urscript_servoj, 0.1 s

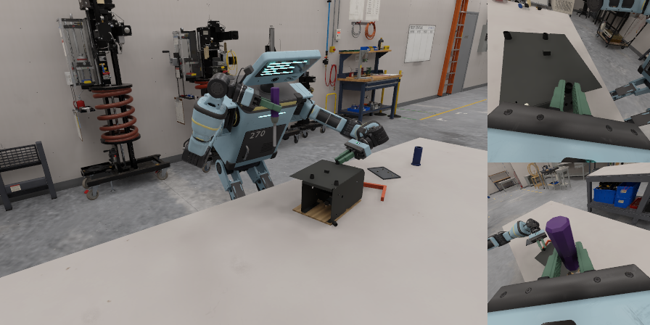R joints 94 44 -7 100 -87 88 -12, 558 -281 443, 54 76 -38, 82 -58 0, 27. L joints 91 33 -54 80 -58 77 -69, 547 72 167, -24 -88 -42, -97 26 1, 15. Torso joints 362. Base. Camera 1352 -924 624, -79 50 -35, 54 84 -4
servoj([1.6378, 0.7705, -0.1208, 1.7398, -1.5128, 1.5362, -0.2127]) # right
rq_move(192) # right
servoj([1.5824, 0.5734, -0.9458, 1.3980, -1.0123, 1.3385, -1.2029]) # left
rq_move(219) # left
set_torso([0.362])
set_base([0.000, 0.000, 0.0000])

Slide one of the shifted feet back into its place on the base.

servoj([1.6389, 0.7709, -0.1210, 1.7403, -1.5127, 1.5364, -0.2108]) # right
rq_move(255) # right
rq_move(189) # left
